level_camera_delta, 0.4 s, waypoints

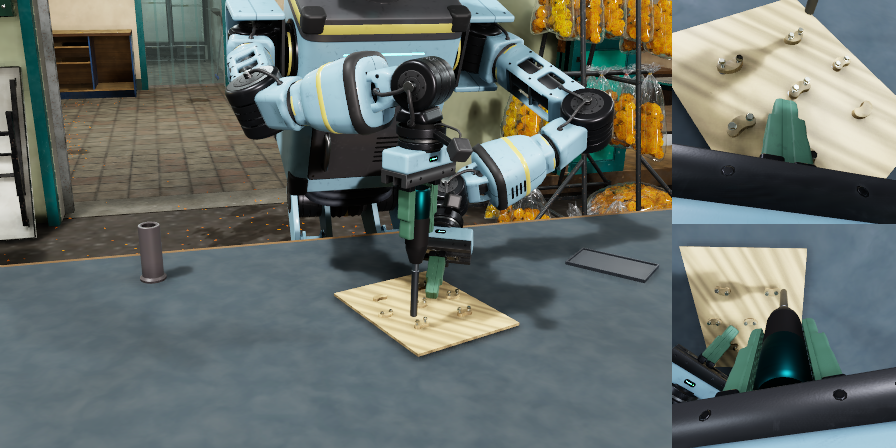R 119 335 966, 0 100 0, -72 0 -70, 35. L 164 491 1087, -22 56 -80, -96 0 27, 0. Base. Camera 513, 0 32 95, 100 0 0

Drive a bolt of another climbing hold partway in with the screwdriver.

R506506509500500500490 L501506501502500500500 B500500500
